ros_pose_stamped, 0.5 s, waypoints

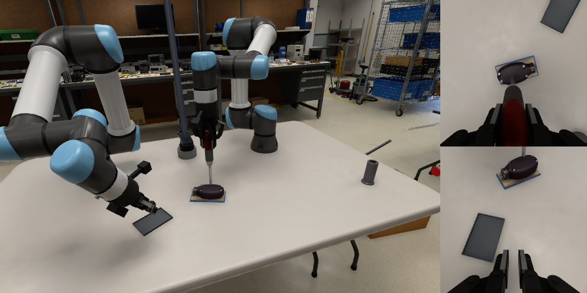R 555 -199 137, -38 41 -83, 74 67 -1, 12. L 385 28 235, 0 0 -100, -60 -80 0, 30. Camera 1143 -149 581, -87 25 -43, 30 95 -4
right_pose: {position: {x: 0.5551, y: -0.1990, z: 0.1372}, orientation: {x: -0.390, y: -0.873, z: -0.116, w: 0.267}}
right_gripper: {position: 0.0123}
left_pose: {position: {x: 0.3854, y: 0.0280, z: 0.2354}, orientation: {x: 0.948, y: -0.318, z: 0.000, w: 0.001}}
left_gripper: {position: 0.0300}

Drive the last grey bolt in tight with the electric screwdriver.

right_pose: {position: {x: 0.5550, y: -0.1990, z: 0.1372}, orientation: {x: -0.390, y: -0.874, z: -0.116, w: 0.266}}
left_pose: {position: {x: 0.3590, y: -0.0037, z: 0.2318}, orientation: {x: 0.944, y: -0.329, z: 0.001, w: 0.005}}
left_gripper: {position: 0.0202}
